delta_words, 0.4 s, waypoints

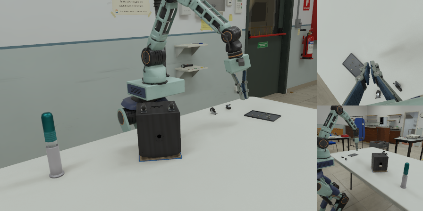R 377 325 1214, 23 97 -3, -94 21 -25, 6. Base. Camera 1216, -1 28 96, 100 5 0

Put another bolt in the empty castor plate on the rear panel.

R left 105 up 74 near 99 tipnear 13 cw 7 tipright 12 close 5 B500500500
